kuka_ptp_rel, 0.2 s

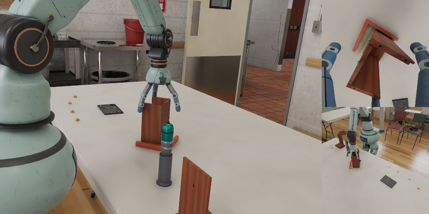R joints -25 41 96 -5 39 -101, 490 219 152, 2 -2 -100, -64 76 -3, 142, tips 0 -81 147, 71 41 146, -71 42 147. Torso joints 321. Base. Camera -82 -750 494, 50 82 -29, 86 -50 6

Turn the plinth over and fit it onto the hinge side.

SET_middle({middle_x -0.4, middle_y -1.1, middle_z -0.8})
